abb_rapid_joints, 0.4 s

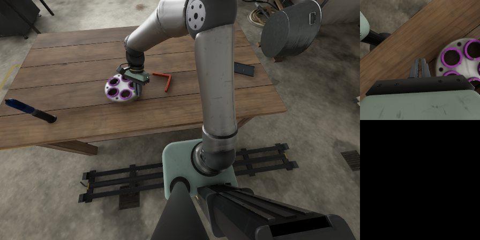R joints -5 33 34 101 5 61 -114, 409 312 101, -35 21 -91, 54 84 -1, 6. Torso joints 404. Base. Camera -9 142 632, 40 -5 -91, -13 -99 0
MoveAbsJ [-5.2,33.5,34.0,100.6,5.2,60.6,-114.1], vmax, fine, tool0;
g_MoveTo 6.1;
Set_torso [404.0];
Set_base [0.0,0.0,0.0];

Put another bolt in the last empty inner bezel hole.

MoveAbsJ [-15.3,53.8,35.7,66.9,-4.3,85.8,-126.7], vmax, fine, tool0;
g_MoveTo 0.0;
